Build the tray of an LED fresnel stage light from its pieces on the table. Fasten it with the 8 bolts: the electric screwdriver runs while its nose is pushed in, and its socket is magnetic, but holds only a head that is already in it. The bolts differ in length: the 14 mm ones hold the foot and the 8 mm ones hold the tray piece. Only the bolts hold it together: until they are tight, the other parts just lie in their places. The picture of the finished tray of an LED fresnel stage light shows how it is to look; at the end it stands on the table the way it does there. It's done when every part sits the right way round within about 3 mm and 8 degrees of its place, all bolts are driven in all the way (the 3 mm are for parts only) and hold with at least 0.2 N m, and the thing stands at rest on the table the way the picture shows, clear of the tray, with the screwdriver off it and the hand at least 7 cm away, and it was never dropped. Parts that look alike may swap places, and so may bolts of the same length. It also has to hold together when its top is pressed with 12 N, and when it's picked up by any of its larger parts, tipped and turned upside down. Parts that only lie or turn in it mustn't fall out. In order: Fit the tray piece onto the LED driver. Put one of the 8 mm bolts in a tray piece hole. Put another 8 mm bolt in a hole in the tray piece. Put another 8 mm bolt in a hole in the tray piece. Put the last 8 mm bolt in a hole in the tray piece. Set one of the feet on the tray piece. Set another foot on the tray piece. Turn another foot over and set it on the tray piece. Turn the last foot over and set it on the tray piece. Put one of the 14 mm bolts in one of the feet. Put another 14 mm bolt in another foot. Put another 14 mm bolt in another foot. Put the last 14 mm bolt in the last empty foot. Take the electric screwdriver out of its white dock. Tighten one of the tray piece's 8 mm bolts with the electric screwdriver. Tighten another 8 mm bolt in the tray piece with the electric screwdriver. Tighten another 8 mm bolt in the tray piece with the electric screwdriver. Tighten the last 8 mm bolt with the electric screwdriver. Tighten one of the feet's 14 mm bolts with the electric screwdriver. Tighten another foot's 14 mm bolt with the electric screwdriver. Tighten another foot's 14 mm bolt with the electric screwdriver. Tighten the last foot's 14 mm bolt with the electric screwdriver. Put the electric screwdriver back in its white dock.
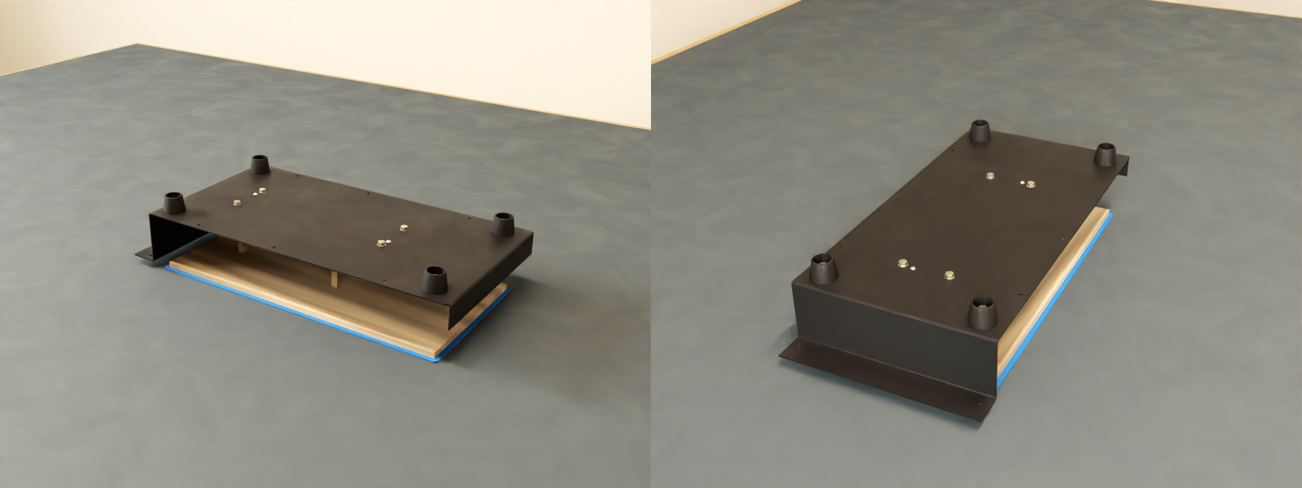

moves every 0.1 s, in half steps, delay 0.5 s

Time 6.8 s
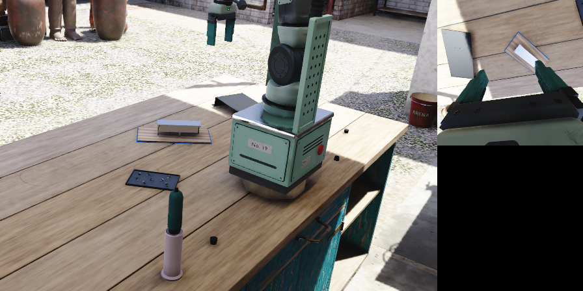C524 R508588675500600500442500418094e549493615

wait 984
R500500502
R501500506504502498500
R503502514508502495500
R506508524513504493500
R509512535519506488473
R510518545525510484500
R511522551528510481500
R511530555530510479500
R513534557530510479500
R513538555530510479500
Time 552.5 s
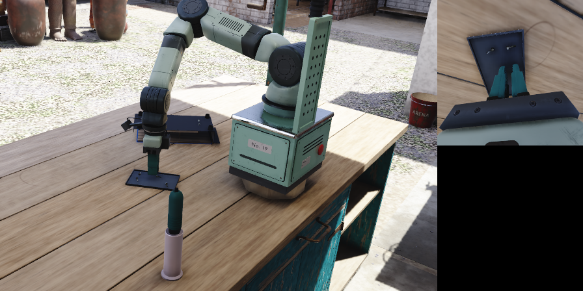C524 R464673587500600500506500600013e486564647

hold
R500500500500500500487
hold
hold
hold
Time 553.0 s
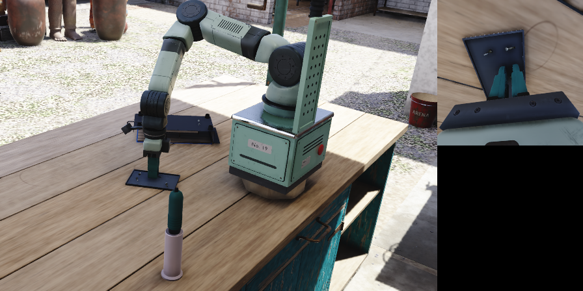C524 R464676587500600500506500600013e486566647

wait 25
R500498500
R500494502
R498486504500500502500
R491478507500498504500
R481470514501496508500
R468462523499494512500
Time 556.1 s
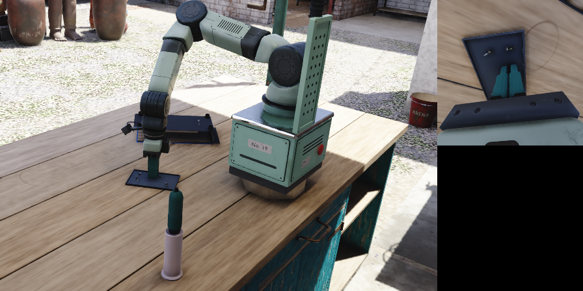C524 R464676587500600500506500600006e486567647

R453456535500490518500
R442454550500486524500e539466534
R437456558499486530500
R436458564497484532500
R438462566497484532500
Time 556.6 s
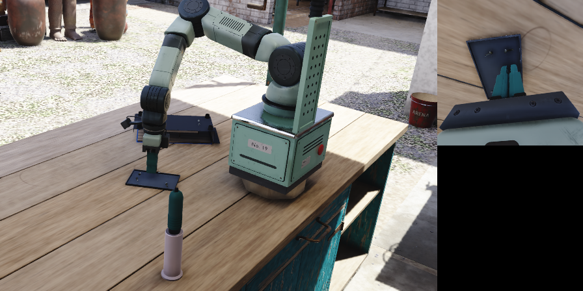C524 R462672588498600500505500600006e488562648

R444466566495484533500e557494551
R450470567495484533500
R460472566495484533500
R465474572493482533500
R467478575491482533500
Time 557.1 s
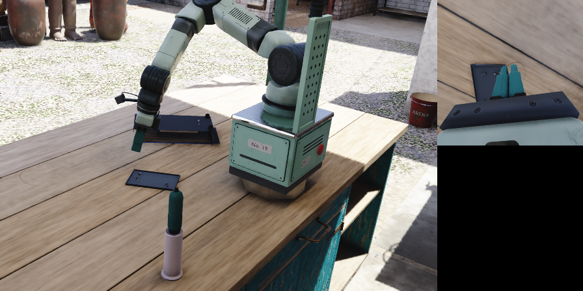C524 R447660602474597497492501600006e498553657

R473480575489484531500
R479480578489484531500
R485482576489484531500
R494486579489484531500
R500488580487484531500
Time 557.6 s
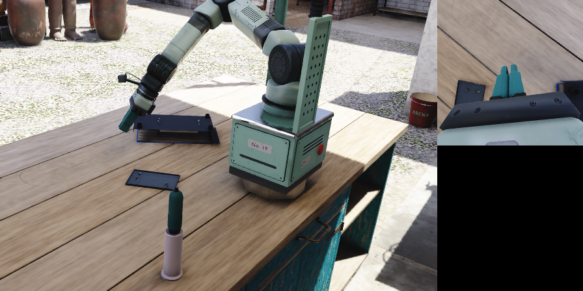C524 R434651620448584486476501597006e515553671

R506490582485484530500
R512494585485484530500
R518496585485484528500
R523498588483484528500
R526504586483482528500
